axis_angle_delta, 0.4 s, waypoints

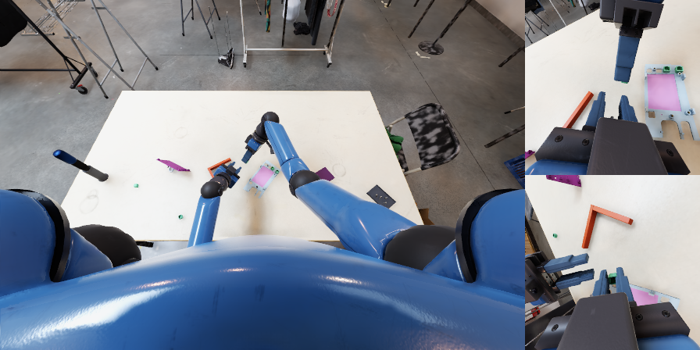R 544 80 99, -32 50 -80, 79 -33 -52, 16. L 496 127 101, 77 -25 -59, -53 -77 -36, 27. Base. Head 0 63. Camera 93 0 821, 45 0 -89, 0 -100 0

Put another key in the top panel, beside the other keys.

right position: 1.0 -8.2 -3.6; rotation: -0.87 -0.43 -0.22 27.6; gripper: 0.0
left position: -0.8 0.3 0.6
base: 0.0 0.0 0.0
head: 0.1 0.0
